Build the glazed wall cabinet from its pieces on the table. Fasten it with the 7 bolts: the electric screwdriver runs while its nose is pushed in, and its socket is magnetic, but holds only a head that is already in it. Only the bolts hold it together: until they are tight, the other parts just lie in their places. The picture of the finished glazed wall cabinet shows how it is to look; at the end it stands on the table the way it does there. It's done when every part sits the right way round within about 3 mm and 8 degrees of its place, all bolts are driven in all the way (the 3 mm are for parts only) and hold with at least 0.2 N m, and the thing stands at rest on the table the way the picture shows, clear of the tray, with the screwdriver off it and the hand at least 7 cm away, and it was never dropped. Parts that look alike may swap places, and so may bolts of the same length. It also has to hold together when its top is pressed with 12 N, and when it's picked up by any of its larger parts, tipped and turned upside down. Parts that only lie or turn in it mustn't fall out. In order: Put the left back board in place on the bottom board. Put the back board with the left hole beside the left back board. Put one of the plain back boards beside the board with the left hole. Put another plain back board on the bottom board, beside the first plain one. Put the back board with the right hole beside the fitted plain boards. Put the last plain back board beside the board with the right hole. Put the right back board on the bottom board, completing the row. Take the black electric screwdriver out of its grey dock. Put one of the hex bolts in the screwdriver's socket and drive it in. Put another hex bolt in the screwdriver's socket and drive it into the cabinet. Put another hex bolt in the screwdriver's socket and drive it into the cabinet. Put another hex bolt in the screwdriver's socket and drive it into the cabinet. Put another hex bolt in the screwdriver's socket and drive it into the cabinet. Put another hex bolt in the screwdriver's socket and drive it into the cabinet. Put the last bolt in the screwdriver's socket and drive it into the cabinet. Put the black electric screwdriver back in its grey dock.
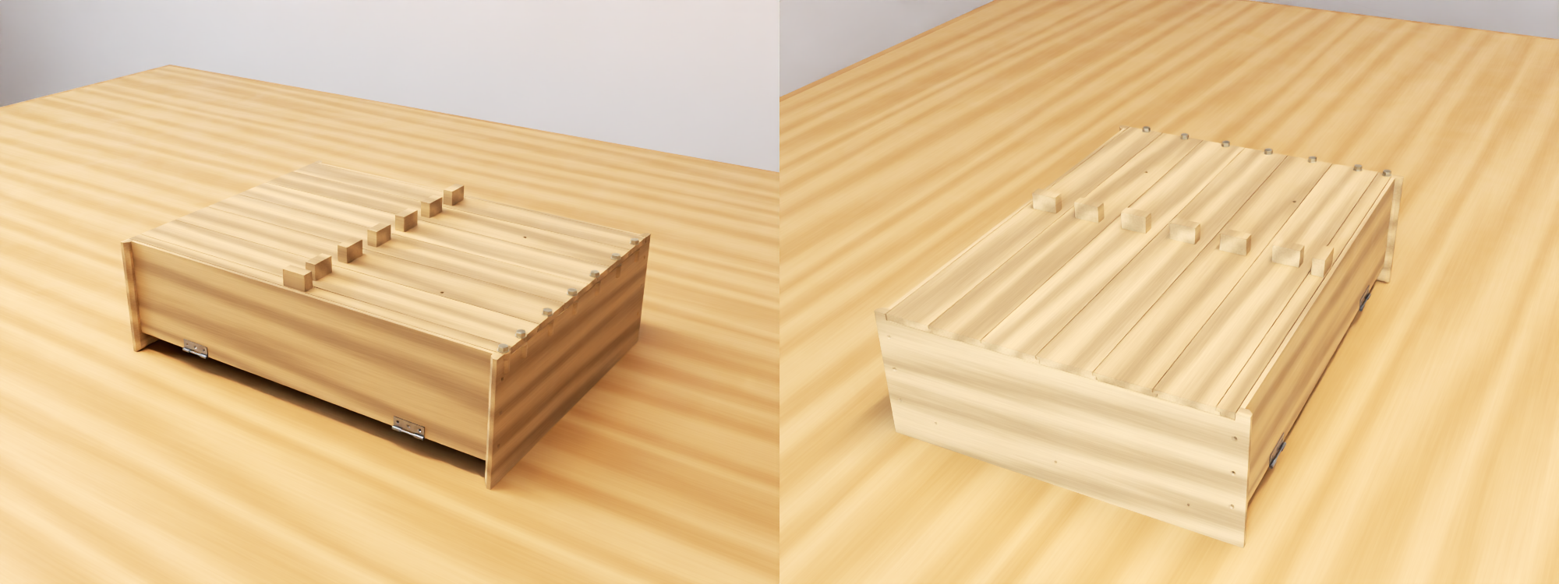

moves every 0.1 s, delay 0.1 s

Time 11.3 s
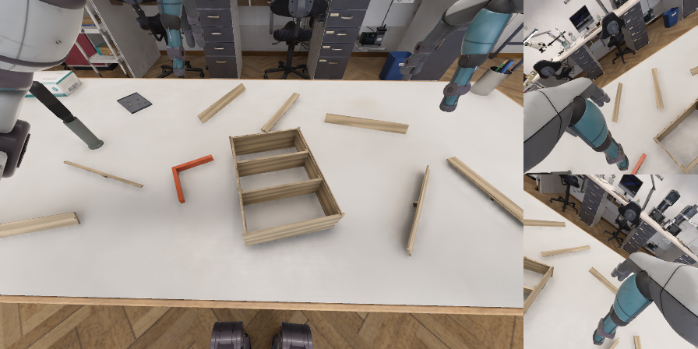C554 R583548338500600500503500600119t521487652i530630654m506630655e659559257 L461541358500600500497500400119t521514652i530370654m506370654e373557308

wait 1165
R500501500 L500501500
Re501497496
hold
Re502492492 Le497495494
Re502491491
Re503488490 Le496493492
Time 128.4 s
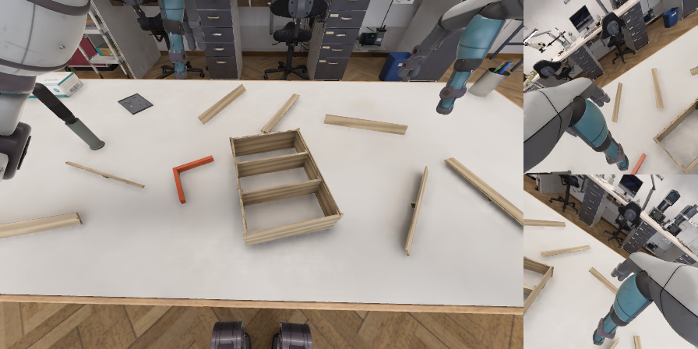C554 R583551339500600500503500600119t521487652i530630654m506630655e659560256 L461544359500600500497500400119t521514652i530370654m506370654e372559307

Re502490490 Le496495492
Re502488489 L500501500e496493492
R500501500e503487488 Le495492491
Re503486488 Le495491490
R500501500e503484487 Le495490490
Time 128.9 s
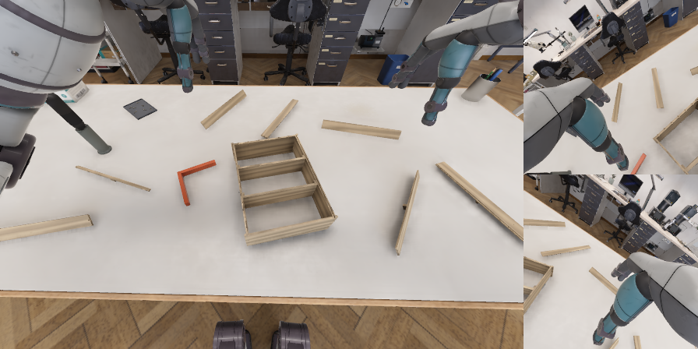C554 R583559341500600500503500600119t521487652i530630654m506630655e660562253 L461552361500600500497500400119t521514652i530370654m506370654e370563305

Re503482486 Le495489489
Re503482486 Le495489489
Re503481487 Le495488488
Re502481487 Le495488488
Re502480487 L500501500e495487488
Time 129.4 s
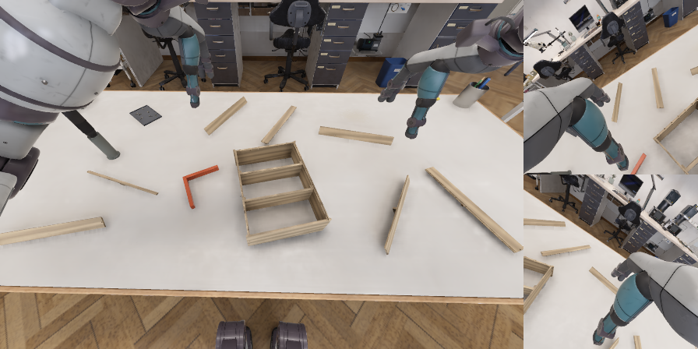C554 R583571344500600500503500600119t521487652i530630654m506630655e662564249 L461564364500600500497500400119t521514652i530370654m506370654e367569303

Re502479487 Le495486487
Re502478487 Le495485487
Re502478487 Le495485487
Re501478488 Le495484487
Re501479489 Le496484487
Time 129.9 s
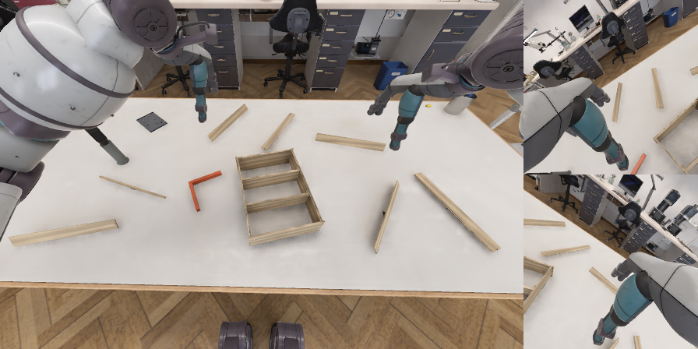C554 R583584347500600500503500600119t521487652i530630654m506630655e663567246 L461577367500600500497500400119t521514652i530370654m506370654e365574300

Re500479490 Le496484487
Re500480490 Le497484487
Re500480491 Le497483487
Re499482491 Le497483488
Re499483492 Le498484489
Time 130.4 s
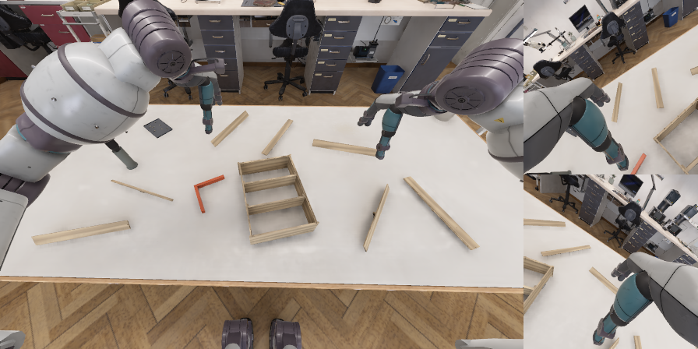C554 R583597352500600500503500600119t521487652i530630654m506630655e663570246 L461590372500600500497500400119t521514652i530370654m506370654e364579298

Re499485493 Le498485489
Re499486494 Le498486490
R500499500e499488495 L499499500e499487491
Re499489495 L500498500e499489492
Le500490493
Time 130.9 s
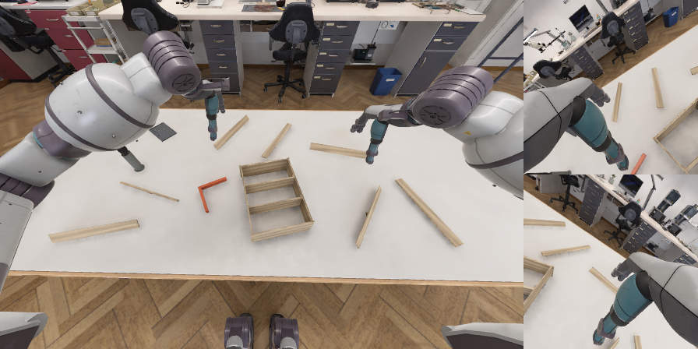C554 R583608357500600500503500600119t521487652i530630654m506630655e662574248 L461601377500600500497500400119t521514652i530370654m506370654e363583299

R500498500 L500498500
Le499494496
R500499500
hold
hold
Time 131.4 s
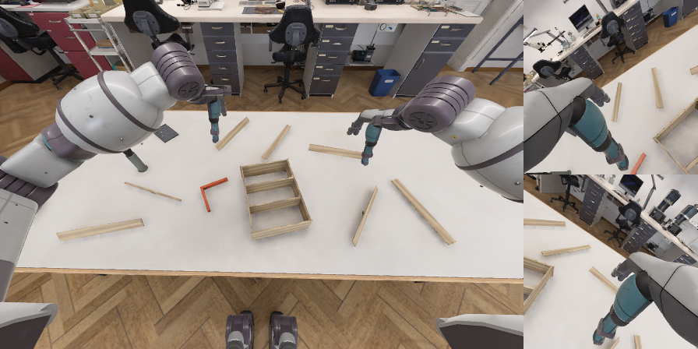C554 R583611359500600500503500600119t521487652i530630654m506630655e662576250 L461604380500600500497500400119t521514652i530370654m506370654e363584300

R500499500
hold
hold
hold
hold
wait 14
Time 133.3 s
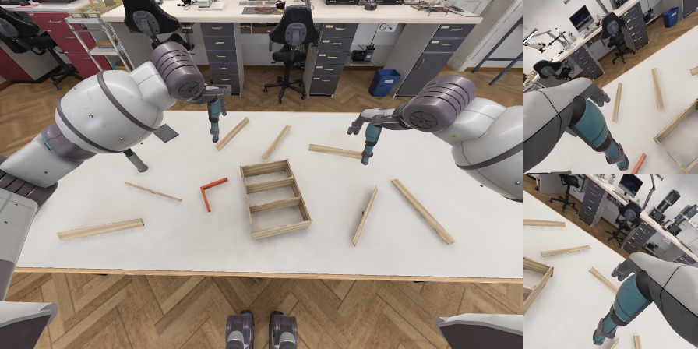C554 R583611359500600500503500600119t521487652i530630654m506630655e662575250 L461604379500600500497500400119t521514652i530370654m506370654e363584300

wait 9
R499500500
R497501500500500502500
R493501500500501505500
R490502500499502508500
R486502501499502511500
R482503501498503514500e500501497
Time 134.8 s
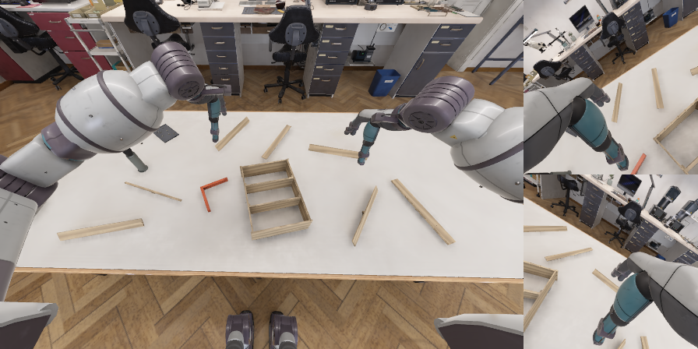C554 R579612359490600499505501600119t521487652i530630654m506630655e661577250 L461604379500600500497500400119t521514652i530370654m506370654e363584300

R478502501498504517500
R475500501497505521500
R473500500496506524500e500506496
R472496501496508526500
R471493502495509529500e500505495
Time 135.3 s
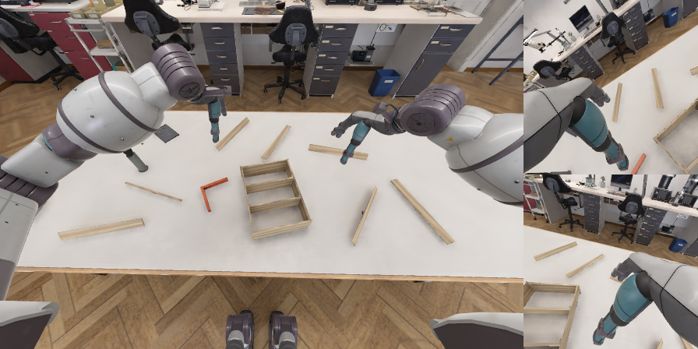C554 R565612360456590497513510599119t521487652i530630654m506630655e661579248 L461605379500600500497500400119t521514652i530370654m506370654e363584299

R471488504493510532500
R473484505491512535500e499506494
R475480507490514537500e499506493
R480476510489515539500
R486473514487516542500e499509491
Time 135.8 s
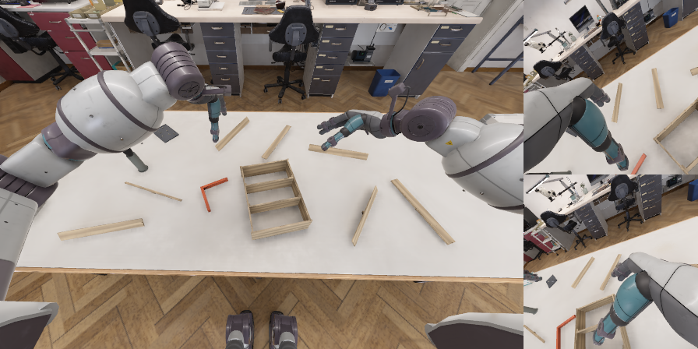C554 R550602363413548501520535592119t521486652i530630654m506630655e660583246 L461604380500600500497500400119t521514652i530370654m506370654e363584300

R494471517485518544500
R505468522483519546500e499508490
R514469524482520548500e499509490
R524470527481521551500e499510490
R530475527478520553500
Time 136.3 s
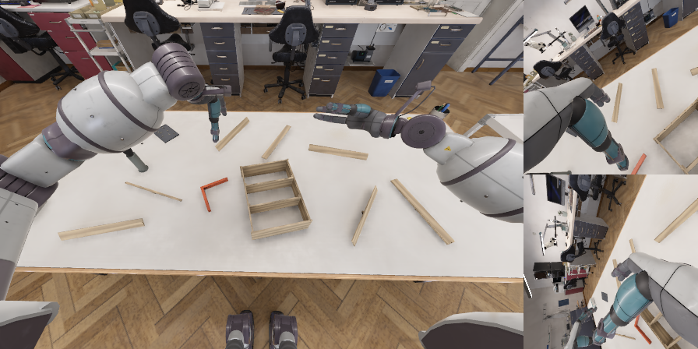C554 R553583375407475529504570571119t521486652i530630654m506630655e659588242 L461605379500600500497500400119t521514652i530370654m506370654e363584300

R531478525477518555500
R525483520476514555500
R517491514476510554500
R511498511475507554500
R509504509475506553500e486524500
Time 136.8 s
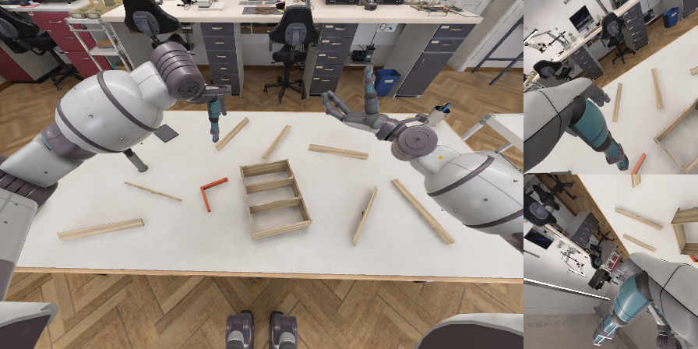C554 R567574386466433566445571544119t521486652i530630654m506630654e654599239 L461604379500600500497500400119t521514652i530370654m506370654e363584300

R508512508474505552500
R507521507473505552500
R505529505472504551500e481530497
R502534503472504550500
R500537501473505549500
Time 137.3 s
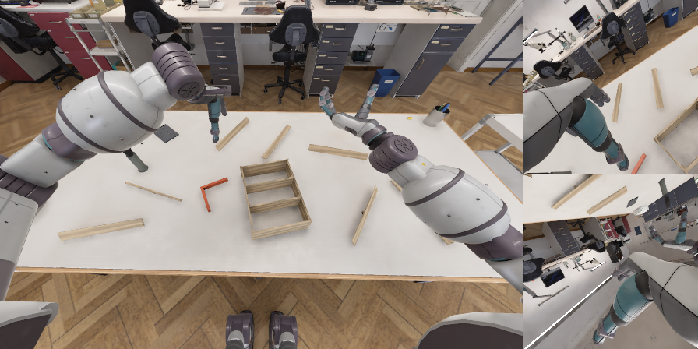C554 R573586391523468592406516529119t521486652i530630654m506630654e646613239 L461604380500600500497500400119t521514652i530370654m506370654e363584300

R503537503473507546500
R511535507474510543500
R523529512474513538500
R531526515475516533500
R537520515476518528500
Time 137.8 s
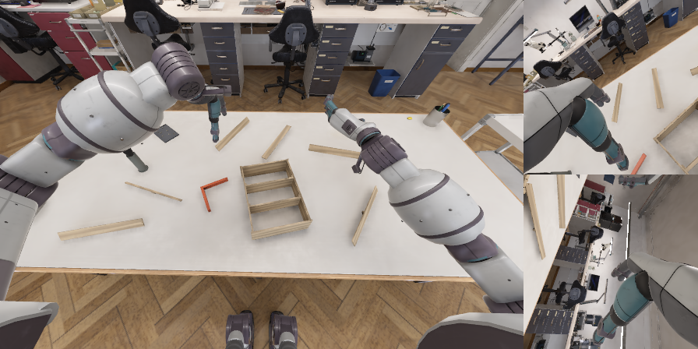C554 R581606395541533585421467551119t521486652i530630654m506630654e639620242 L461604380500600500497500400119t521514652i530370654m506370654e363584300

R534518512476517526500
R529515507477516524500
R523513502478515522500
R517512498479513521500
R512509495480511520500
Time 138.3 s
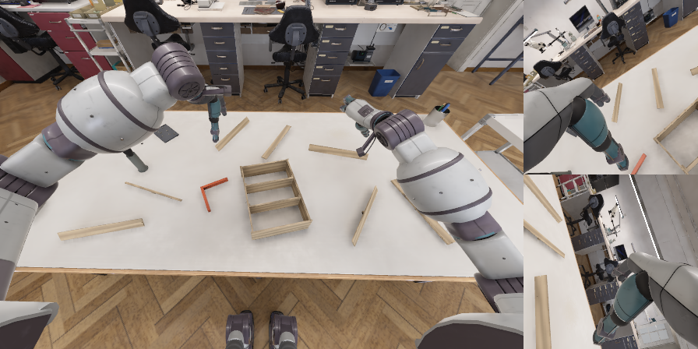C554 R595616396536577552454466582119t521486652i530630654m506630654e638618251 L461604380500600500497500400119t521514652i530370654m506370654e363584300

R508507493481510518500
R505504491482509516500
R502502490483508515500
R500500489484506513500
R499499489486505512500
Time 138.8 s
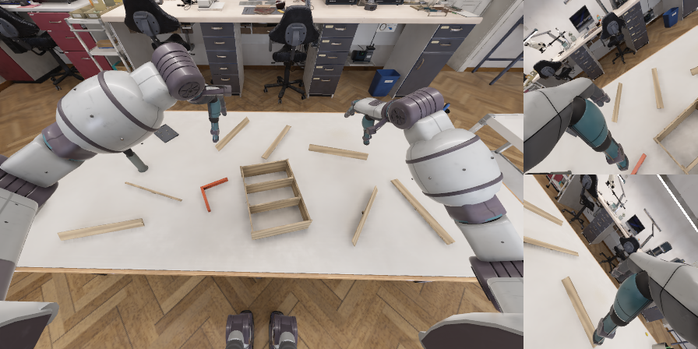C554 R596619390517596522475483595119t521486652i530630654m506630654e637616258 L461604380500600500497500400119t521514652i530370654m506370654e363584300

R498498489488504510500
R497497490489503509500
R497497491490503507500
R498496493492502506500
R498497494494501504500
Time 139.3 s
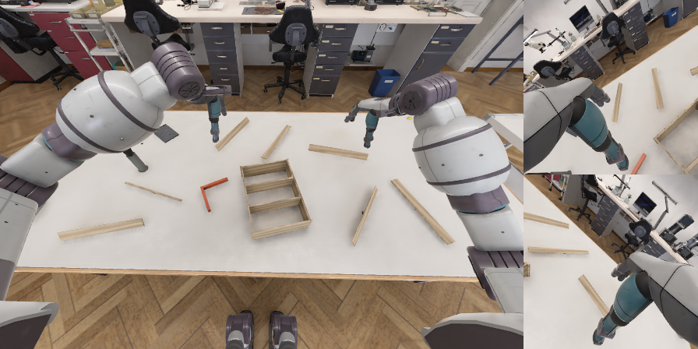C554 R594618384503600504481497598119t521486652i530630654m506630654e637614262 L461604380500600500497500400119t521514652i530370654m506370654e363584300

R499498496496501503500
R500499497497501502500
R500499499e497502502
hold
hold
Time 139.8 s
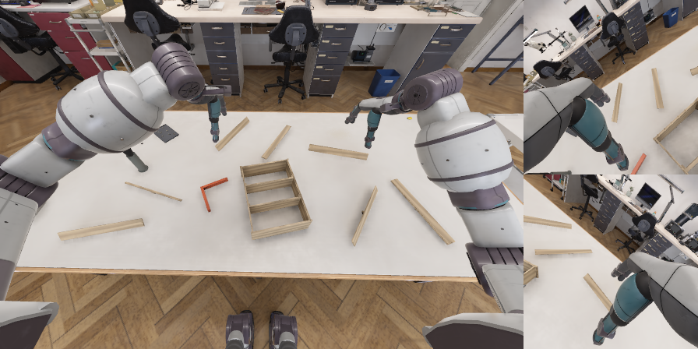C554 R594617383500600500483500598119t521486652i530630654m506630654e636614263 L461604380500600500497500400119t521514652i530370654m506370654e363584300

hold
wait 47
Li498500500m500512500
Li495500500m500542491
Li493500499m501567464
Li494500499m502558446
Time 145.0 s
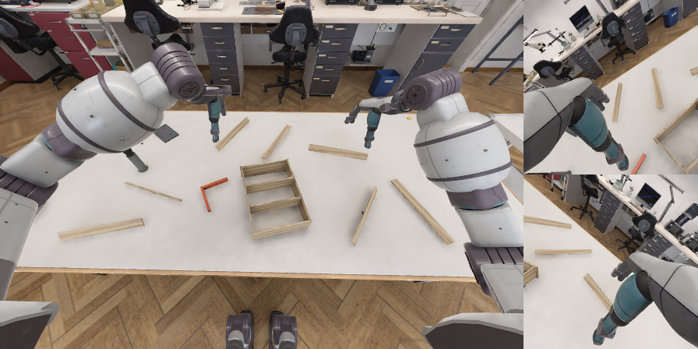C554 R594617383500600500482500598119t521486652i530630654m506630654e636614263 L461605380500600500497500400100t521514652i525371653m507415643e363584300

Lm501531455
Lm500507476
Lm501502490
Lm501501494
hold
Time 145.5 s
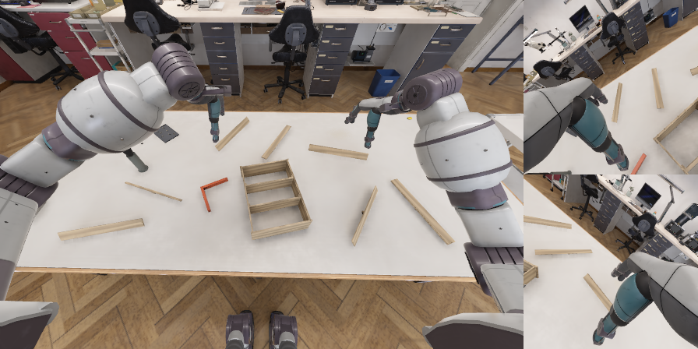C554 R594617383500600500482500598119t521486652i530630654m506630654e636614263 L461605380500600500497500400085t521514652i522371653m508445594e363584300

hold
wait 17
R499501501500501500500t500503501i500497501m500496500
R497502503499503501500t500506501i500493501m500493500
R494504506498506503500t500509501i500490501m500490500
R491507509496509505500t500511500i500490500m500490500
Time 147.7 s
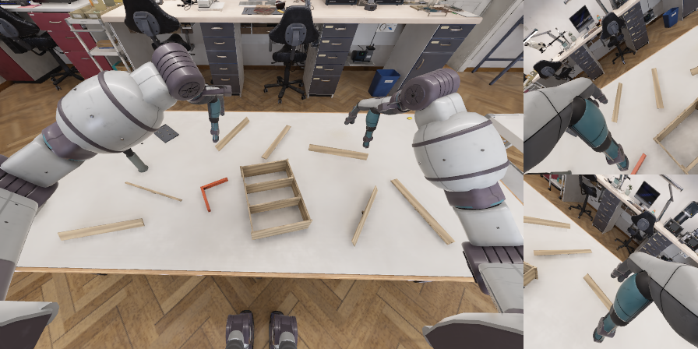C554 R592618384498600499486501599110t522493653i530622655m506623654e634615265 L461604380500600500497500400085t521514652i522371653m509446593e363584300

R488510512495512506500t500511500i500491500m500489500
R485512514494515507500t500511500i500490500m500489500
R483513515493517508500t500510500i500490500m500489500
R482514515493517508500t500511500i500490500m500489500
R483514514494517508500t500511500i500490500m500489500
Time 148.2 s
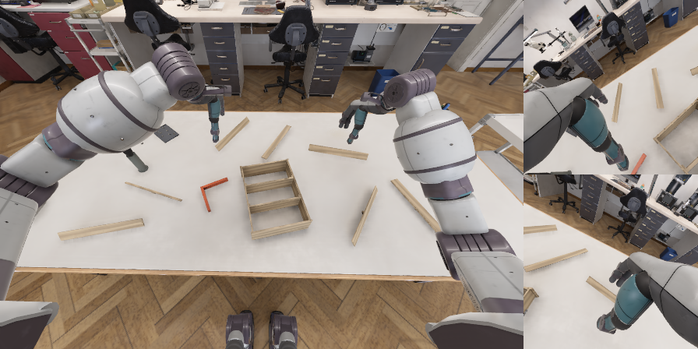C554 R585624390483598490511512599077t522509653i530606655m506606654e624620274 L461605380500600500497500400085t521514652i522371653m509446593e363584300

R484514514494517508500t500511500i500489500m500489500
R484513514494517508500t500510500i500489500m500489500
R484514514493517508500t500509500i500489500m500489500
R483514514493518508500t500509500i500489500m500489500
R484514514493518508500t500509500i500489500m500489500
